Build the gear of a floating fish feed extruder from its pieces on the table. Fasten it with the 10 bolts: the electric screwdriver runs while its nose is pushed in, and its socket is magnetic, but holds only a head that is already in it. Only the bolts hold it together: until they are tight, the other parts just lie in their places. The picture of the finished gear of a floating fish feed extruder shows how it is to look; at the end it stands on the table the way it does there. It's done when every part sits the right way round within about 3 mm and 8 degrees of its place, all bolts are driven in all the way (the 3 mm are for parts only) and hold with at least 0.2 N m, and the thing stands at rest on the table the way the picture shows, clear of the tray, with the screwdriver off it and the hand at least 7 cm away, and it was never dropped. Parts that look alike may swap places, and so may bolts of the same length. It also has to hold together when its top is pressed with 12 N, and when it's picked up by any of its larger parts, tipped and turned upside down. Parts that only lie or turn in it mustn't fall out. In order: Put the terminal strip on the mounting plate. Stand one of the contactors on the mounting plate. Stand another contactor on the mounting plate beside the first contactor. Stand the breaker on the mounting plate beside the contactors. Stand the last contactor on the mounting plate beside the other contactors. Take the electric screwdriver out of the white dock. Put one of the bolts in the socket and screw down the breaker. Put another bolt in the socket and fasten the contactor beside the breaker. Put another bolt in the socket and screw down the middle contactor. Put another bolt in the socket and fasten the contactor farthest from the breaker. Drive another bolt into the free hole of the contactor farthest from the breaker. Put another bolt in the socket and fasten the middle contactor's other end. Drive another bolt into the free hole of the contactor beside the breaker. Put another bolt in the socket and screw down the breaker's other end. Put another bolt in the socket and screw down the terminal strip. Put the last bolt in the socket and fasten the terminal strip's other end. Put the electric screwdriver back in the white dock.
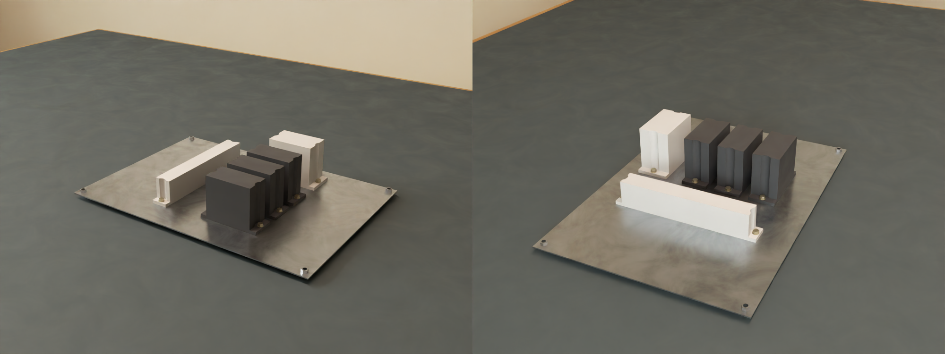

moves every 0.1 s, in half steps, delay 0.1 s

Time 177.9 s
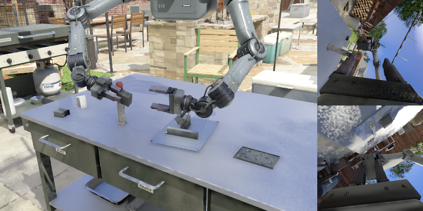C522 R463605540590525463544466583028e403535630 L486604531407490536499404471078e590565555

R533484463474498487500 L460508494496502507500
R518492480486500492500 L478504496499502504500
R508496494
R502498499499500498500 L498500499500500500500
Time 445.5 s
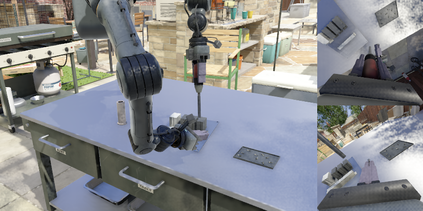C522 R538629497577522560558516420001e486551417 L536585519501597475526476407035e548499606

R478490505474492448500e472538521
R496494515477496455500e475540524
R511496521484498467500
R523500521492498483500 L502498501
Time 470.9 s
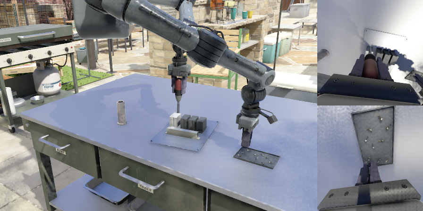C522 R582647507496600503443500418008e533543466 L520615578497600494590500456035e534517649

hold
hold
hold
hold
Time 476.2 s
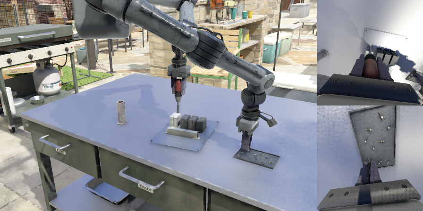C522 R582651508496600503442500418008e533545469 L520616578497600495590500456035e535518648

R500512500500500500492 L502508501
hold
R500502500
hold
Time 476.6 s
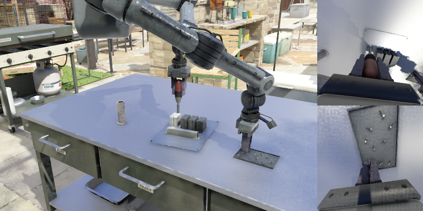C522 R582652508496600503442500419007e533546470 L520616578497600495590501456035e535518648

hold
hold
hold
hold
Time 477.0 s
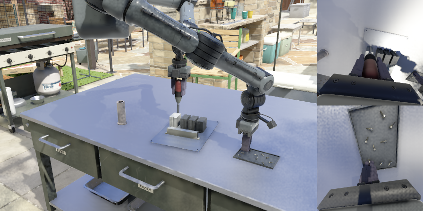C522 R582652508496600503442500418001e533546470 L520616578497600495590501456035e535518648

hold
hold
hold
hold
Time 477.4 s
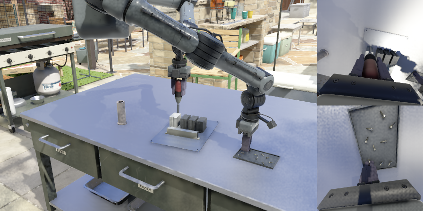C522 R582652508496600503442500418001e533546470 L520617578497600495590501456035e535518648

R498496499
R498484499
R500474500 L502504501
R502470499 L500504500
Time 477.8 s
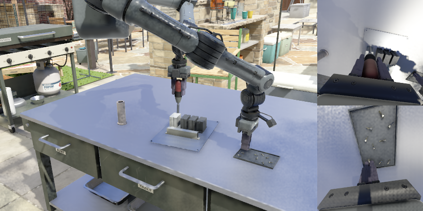C522 R581649508496600503442500418001e533544467 L520617577497600495590501456035e535518648

R502468501
R498468499502500499500 L500506500
R490470497506492493500
R478474496513480483500 L499506502
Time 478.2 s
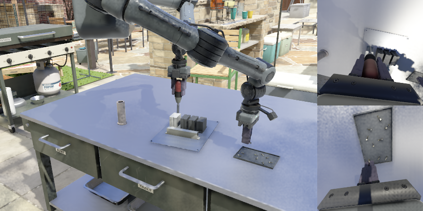C522 R581642508498600505444503417001e533542460 L520617577497600495590501456035e535519647

R467480493518470472500
R457488491519464466500 L501506502
R456492493520462462500
R458492495519462458500 L501506502
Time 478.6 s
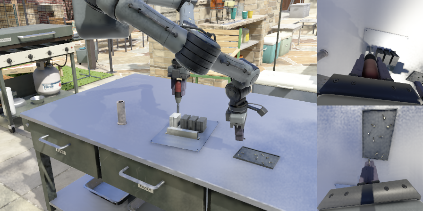C522 R572639506519596521471526408001e520541435 L520617578497600495590501456035e535519648

R456490495516464457500
R455490492514464454500
R457490491511466451500
R457490491509468451500
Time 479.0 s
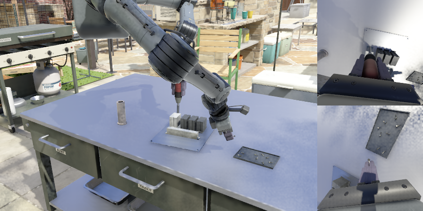C522 R562637504542582538508538408001e503540419 L520617578497600495590501456035e535519648

R455488490507470448500
R454488488504474447500
R454488486502476445500 L501506502
R456488486500478444500e460520494
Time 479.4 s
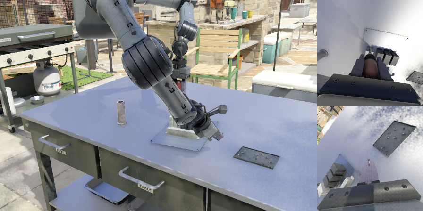C522 R552634502561561552541532415001e490542413 L520617578497600495590501456035e535519648

R454488486499480442500
R454486488497484441500
R454486488495486441500
R454486488495490441500
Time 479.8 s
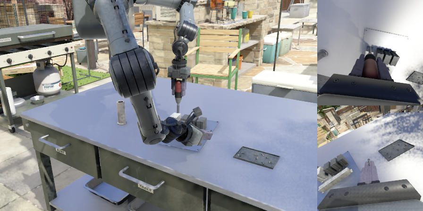C522 R541630499574533559561507421001e482548414 L520617578497600495590501456035e535519648

R463486492494492443500 L502504501
R481490508494496451500
R501494519495498464500
R515498523499500481500
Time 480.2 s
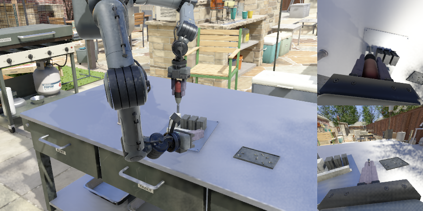C522 R537628500579507561561481423001e479559421 L520617577497600495590501457034e535519647

R516502517500500494500
R510502509
hold
hold
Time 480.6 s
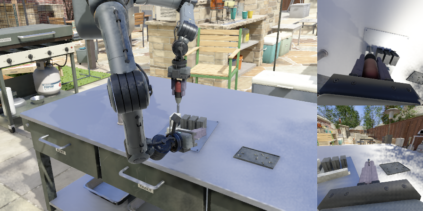C522 R539628502579505561561480423001e480561423 L520617577497600495590501456034e535519648

hold
hold
hold
hold
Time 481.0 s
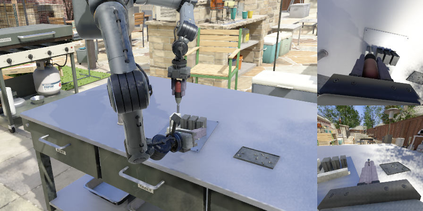C522 R539628502579505561561480423001e480561423 L520617577497600495590501456034e535519648

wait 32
L501502502
L501490502
L503478503
L504468501
L500458500
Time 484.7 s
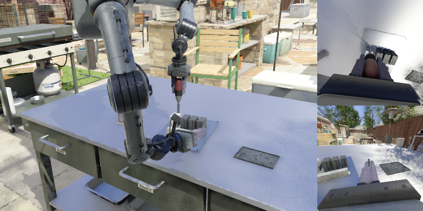C522 R539628502579505561561480423001e480561423 L520613578498600496590500456034e535517648

L501448502
L506440500500502500500e503454503
Re508498502 L511436480498510499500
L516442457494520498500e521442468
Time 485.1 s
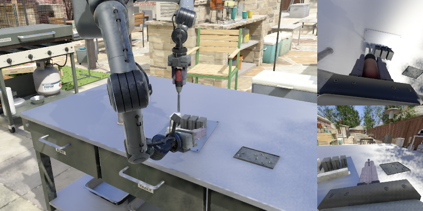C522 R539628502579505561561480423001e480560423 L522600576498600495588499453034e536508647

Re503502497 L517458434492528498500e528448447
L520470423491532496500
L520476416491534496500
L522474415491536494500e523482438
